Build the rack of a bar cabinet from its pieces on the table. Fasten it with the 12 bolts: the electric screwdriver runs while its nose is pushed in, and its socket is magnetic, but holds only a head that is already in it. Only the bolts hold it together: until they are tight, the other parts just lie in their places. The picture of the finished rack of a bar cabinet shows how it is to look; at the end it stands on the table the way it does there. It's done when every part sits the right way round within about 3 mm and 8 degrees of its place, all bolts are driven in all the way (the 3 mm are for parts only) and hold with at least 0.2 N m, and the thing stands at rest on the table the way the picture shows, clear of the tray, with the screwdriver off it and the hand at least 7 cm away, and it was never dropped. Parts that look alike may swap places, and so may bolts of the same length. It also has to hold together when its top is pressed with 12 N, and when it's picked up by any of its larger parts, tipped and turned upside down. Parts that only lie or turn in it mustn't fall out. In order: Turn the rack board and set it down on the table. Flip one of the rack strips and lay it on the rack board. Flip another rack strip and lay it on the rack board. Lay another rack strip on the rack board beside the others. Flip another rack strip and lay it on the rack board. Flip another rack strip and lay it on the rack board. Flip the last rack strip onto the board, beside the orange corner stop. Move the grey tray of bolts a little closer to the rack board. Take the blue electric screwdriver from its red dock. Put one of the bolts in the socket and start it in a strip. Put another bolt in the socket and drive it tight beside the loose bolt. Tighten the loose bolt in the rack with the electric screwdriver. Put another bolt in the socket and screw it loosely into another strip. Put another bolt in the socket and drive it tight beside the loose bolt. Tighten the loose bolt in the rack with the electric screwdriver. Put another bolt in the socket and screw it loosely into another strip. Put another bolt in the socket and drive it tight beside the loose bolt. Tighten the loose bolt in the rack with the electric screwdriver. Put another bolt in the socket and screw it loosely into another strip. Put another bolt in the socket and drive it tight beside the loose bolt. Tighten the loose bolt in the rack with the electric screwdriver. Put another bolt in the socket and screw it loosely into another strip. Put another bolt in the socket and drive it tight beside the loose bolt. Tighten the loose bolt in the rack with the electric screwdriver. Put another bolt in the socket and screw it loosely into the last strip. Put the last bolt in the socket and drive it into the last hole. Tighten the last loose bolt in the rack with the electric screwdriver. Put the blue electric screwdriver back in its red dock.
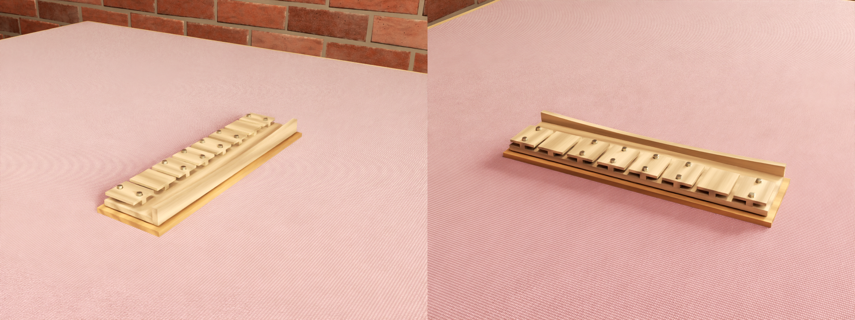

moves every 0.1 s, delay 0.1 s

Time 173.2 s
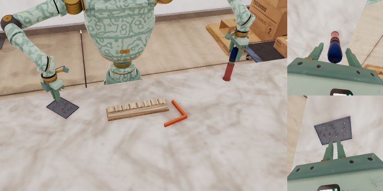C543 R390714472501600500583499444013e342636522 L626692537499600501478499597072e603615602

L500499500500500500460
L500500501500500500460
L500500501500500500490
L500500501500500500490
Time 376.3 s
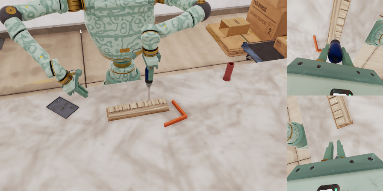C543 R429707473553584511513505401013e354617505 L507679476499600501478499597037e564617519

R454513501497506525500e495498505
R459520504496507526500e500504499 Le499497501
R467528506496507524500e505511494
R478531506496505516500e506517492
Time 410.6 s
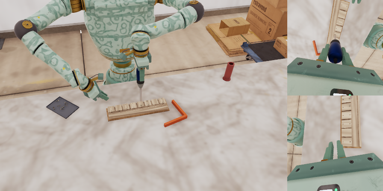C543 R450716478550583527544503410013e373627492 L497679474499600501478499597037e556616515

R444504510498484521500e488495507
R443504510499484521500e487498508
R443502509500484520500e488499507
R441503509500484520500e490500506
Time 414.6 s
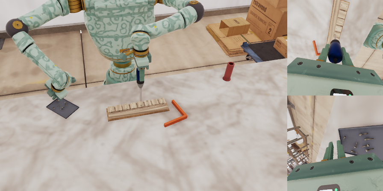C543 R376725489453583531569556454013e358631502 L497679474499600501478499597037e556617515

R500509501
R501505500
R502502498
R504500498
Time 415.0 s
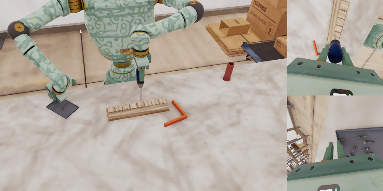C543 R376729489453583531569556454013e360633501 L497679474499600501478499597037e556617515

R505499498
R505499498
R504499498
R503500498
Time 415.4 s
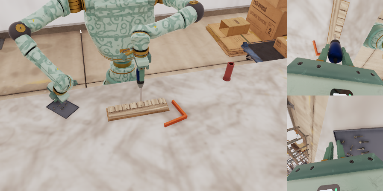C543 R378729488453583531569556454012e361634500 L497679474499600501478499597037e556617515

R503501498
hold
hold
hold
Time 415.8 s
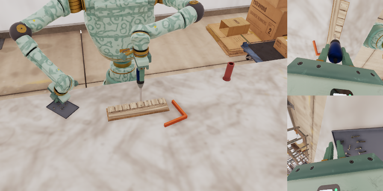C543 R379729487453583531569556454012e362634499 L497679474499600501478499597037e556617515

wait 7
R500499501
R499496501
R499492502
R500488501
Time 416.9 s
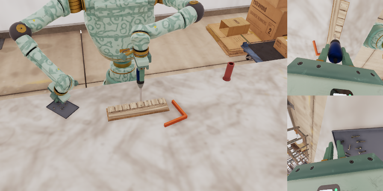C543 R379728487453583531569556454013e362633499 L497679474499600501478499597037e556617515

R501487500499501500503
R501493499495504497500
R502500498490508493496
R502503498484513489500
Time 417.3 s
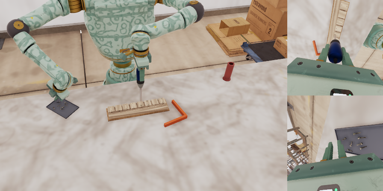C543 R380724487455584530569554451016e359631501 L497679474499600501478499597037e556617515

R502503498482517487500
R502503497482519485500
R503502497483519484500
R502501498485518484500
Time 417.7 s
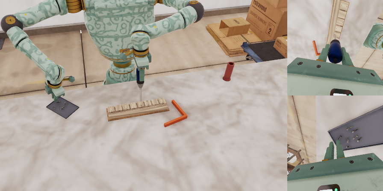C543 R381726485477596515561526425009e347631513 L497679474499600501478499597037e556617515

R502501498489515486500
R501500498493510490500
R501500499496506494500
hold
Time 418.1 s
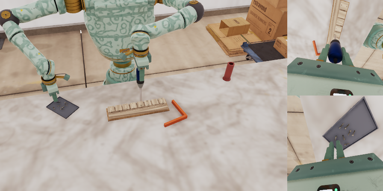C543 R382726484498600501546502411009e340630525 L497679474499600501478499597037e556617515

hold
R500499501499500500500
hold
R500499501500500500500
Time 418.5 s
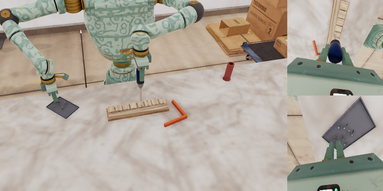C543 R382726484500600499544499410009e339630526 L497679474499600501478499597037e556617515

hold
hold
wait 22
R500500501500501500507
R500501501500508500500
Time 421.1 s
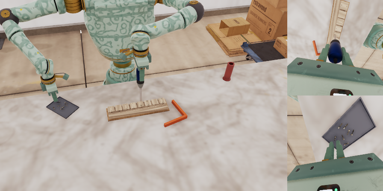C543 R382726484500600499544499410009e339630526 L497679474499600501478499597037e556617515

R500501500500515500500
R500501500500519500500
R501501501500520500500
R501502501500520500500
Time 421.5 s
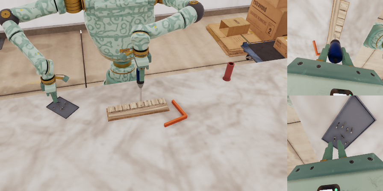C543 R382727484500600499526499403016e339631526 L497679474499600501478499597037e556617515

R501503501500520500500
R501505501499519500500
R501506501499518500500
R501506501500512500500
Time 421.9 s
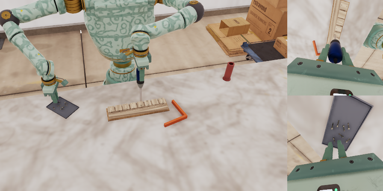C543 R382729485500600499496499400016e340632525 L497679474499600501478499597037e556617515

R500507501
R500506500
R500503500
R500501501
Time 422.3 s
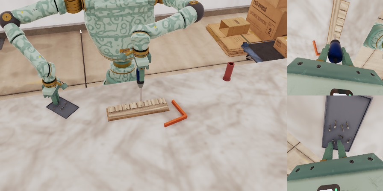C543 R383731485499600499485499401016e341633524 L497679474499600501478499597037e556617515

hold
hold
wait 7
R500499500500500500493
hold
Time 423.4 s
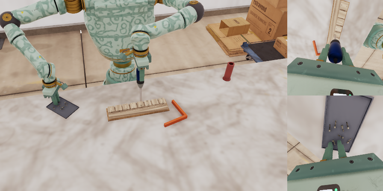C543 R383732485499600499485499401016e341633524 L497679474499600501478499597037e556617515

hold
R500500501500500500497
hold
R500500501500500500497
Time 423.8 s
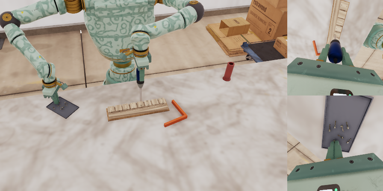C543 R383732485499600499485499401002e341633524 L497679474499600501478499597037e556617515

hold
hold
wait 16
R500497500 L496495503
R500492500 L490492506
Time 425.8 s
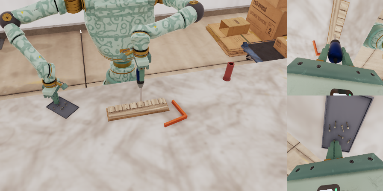C543 R383732485499600499485499401002e341633524 L497679474499600501478499597037e556617515

R500486501 L483488509
R500482501 L478485511
R507486501499500496500 L476483513
R516492501498501491500 L475483514
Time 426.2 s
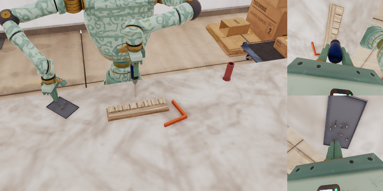C543 R383726485500600499485499401002e339631526 L489674478499600501478499597037e552613514

R528495501497501484500 L476483514
R538495502496501478500 L476482514
R542495503495501476500 L477482514
R544494504495501475500 L477482514
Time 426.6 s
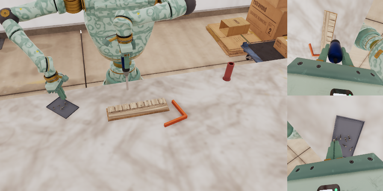C543 R394724485521598495484498401002e338631529 L480668483499600501478499597037e545607513

R544493504495501474500 L480491512
R544492504495501474500 L485501509
R542492504495501475500 L491507505
R541491505495501476500 L497507502
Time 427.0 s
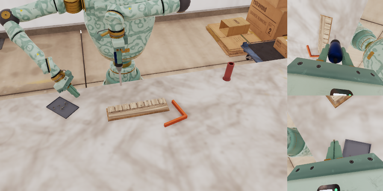C543 R413722487554583488482498402002e338632530 L471664488499600501478499597037e539603512

R539491504495501477500 L500504501
R537492504496501478500
R537492504496501478500
R537491505496501477500
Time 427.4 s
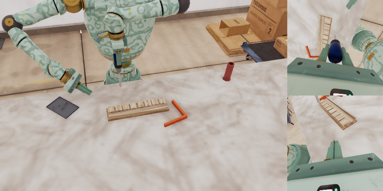C543 R432718489581557483480499402002e340639529 L470667489499600501478499597037e538605512

R538491506495501476500
R538491505495501475500
R539490503496501476500
R540491501497501479500
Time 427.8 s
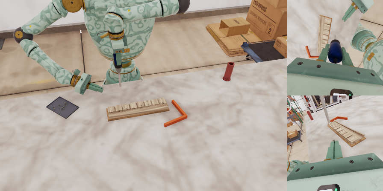C543 R449714490595524480479500402002e344659535 L470667489499600501478499597037e538605512

R541493500497501484500
R540496498
R534498496
R523499497e514507488
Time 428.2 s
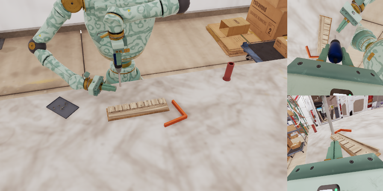C543 R465711490597505478478501402002e356676538 L470667489499600501478499597037e538605512

R513500498
hold
R501499501
hold
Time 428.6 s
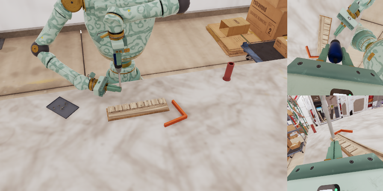C543 R472711489597506478478501402002e360678535 L470667489499600501478499597037e538605512

hold
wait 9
L500500501
L500502501
L500503502
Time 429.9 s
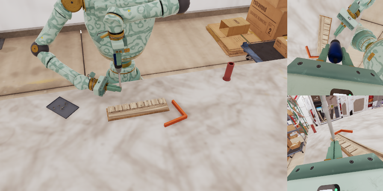C543 R472711489597506478478501402002e360678534 L470667489499600501478499597037e538605512

L500503502
L500503501
L500503501
R500498500500500499500 L500505501
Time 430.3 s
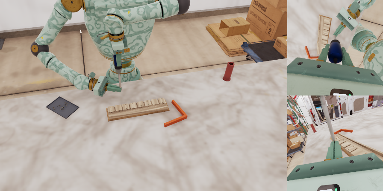C543 R472712489597506478478501402002e360678534 L470669489499600501478499597037e538606512

R500497500 L500506501
L501505501
hold
L500503501
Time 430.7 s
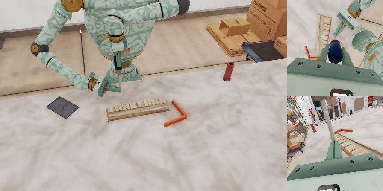C543 R471712489597507478478501402002e360678534 L470670489499600501478499597037e538607512

hold
L500500501
L500498501
L500498501
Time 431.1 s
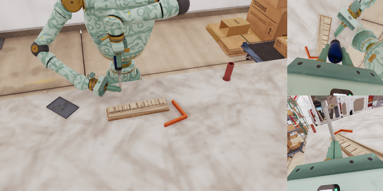C543 R471711489597506478478501402001e360678534 L470670489499600501478499597037e538607512

hold
hold
hold
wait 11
R500499500500500500540
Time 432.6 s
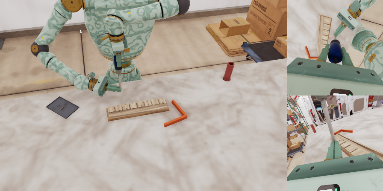C543 R471711489597506478478501402001e360678535 L470670489499600501478499597037e538606512

R500499500500500500540 L500498501
R500501500500500500540 L501495500
R500503499 L506490499
R503504497500498502500 L512490497
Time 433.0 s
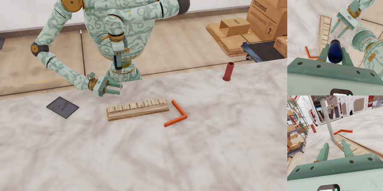C543 R471711488597506478478501402041e360678534 L470669489499600501478499597037e538606512

R513506494500493509500 L519495495
R522508491500489516500 L523502494
R524508489500488519500 L524505493
R523508490500487520500 L523506494
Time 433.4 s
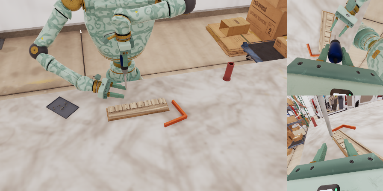C543 R478714485597520489489498401056e364674522 L479668486499600501478499597037e545606513

R522507491499486520500 L523505494
R521507490499486520500 L523505493
R520508489500486519500 L524506493
R519508489500487517500 L522509494
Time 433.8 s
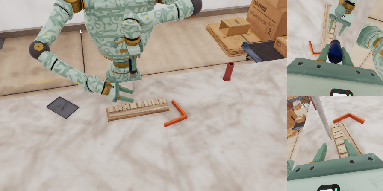C543 R487718481588547508510498401056e378655497 L489671483499600501478499597037e552609515

R519509490500491512500 L519515495
R517509493500496506500 L514519496
R510508498e518500496 L506516498e505516500
R503505501 L500509500
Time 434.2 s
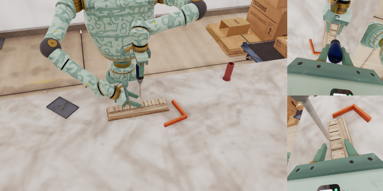C543 R495722477579559517521501402056e395647488 L496679481499600501478499597037e558614516

R501502501499500500500 L499504502
hold
R500500501
hold
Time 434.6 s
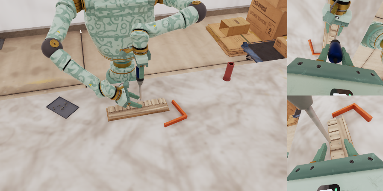C543 R495723477579559517521500402056e397647487 L496681481499600501478499597037e559617516

hold
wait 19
R500500501500500500494
R502502501 L499500500
R504505502500500500497 L498501500
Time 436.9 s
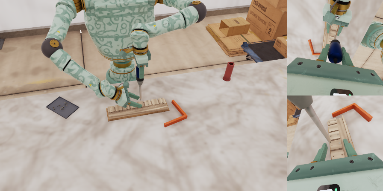C543 R495724477579559517521500402052e397647487 L496681481499600501478499597037e559617516

R504507502 L498501500
R502506501 L498501501
R500503500 L499500501
hold
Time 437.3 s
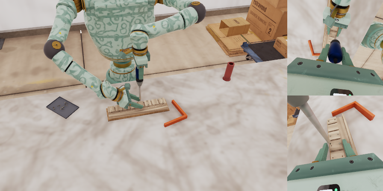C543 R497726478579559517521500402047e399649488 L495682481499600501478499597037e558618516

hold
R500499500500500501497
hold
R500500501500500500507
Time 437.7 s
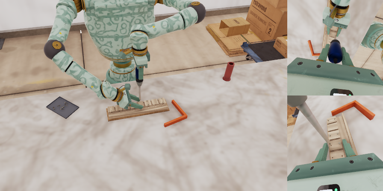C543 R497727478579559517521500402047e399649488 L495682481499600501478499597037e558618516

hold
hold
R500499500500500500497
hold
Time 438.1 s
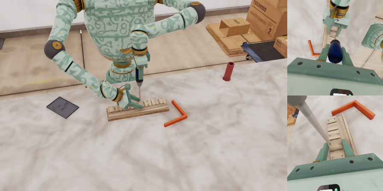C543 R497727478579559517521500402044e399649488 L495682481499600501478499597037e558618516

hold
R500499501500500500460
hold
hold
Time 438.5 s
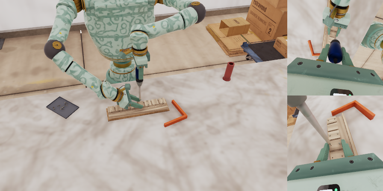C543 R497727478579559517521500402040e399649488 L495682481499600501478499597037e558618516

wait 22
L499502501
L498507501
L499506501
hold
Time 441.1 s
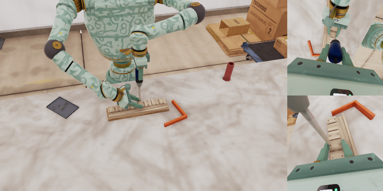C543 R497727478579559517521500402040e399649488 L495684481499600501478499597037e558619515

hold
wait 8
L500498500
L500497500
hold
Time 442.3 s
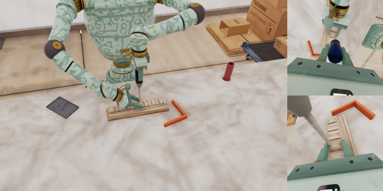C543 R497727478579559517521500402040e399649488 L495684481499600501478499597037e558619515

hold
hold
hold
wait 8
L500500501
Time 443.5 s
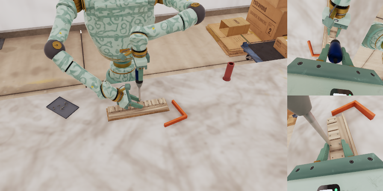C543 R497727478579559517521500402040e399649488 L495684481499600501478499597037e558619515

L500501501
hold
hold
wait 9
L500500500
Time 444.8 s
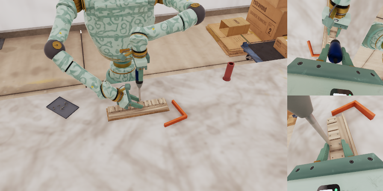C543 R497727478579559517521500402040e399649488 L495684481499600501478499597037e558620515

L500502500
L500503501
L500503501
L500503501
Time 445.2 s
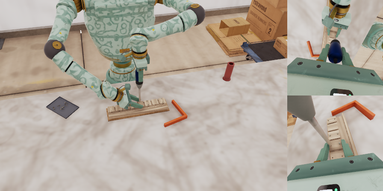C543 R497727478579559517521500402040e399649488 L495686481499600501478499597037e558621515

L500503500
L500503500
L500503500
hold
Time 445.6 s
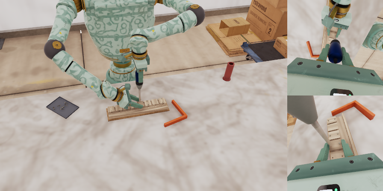C543 R497727478579559517521500402040e399649488 L495687481499600501478499597037e557621515

hold
L500503501
hold
hold
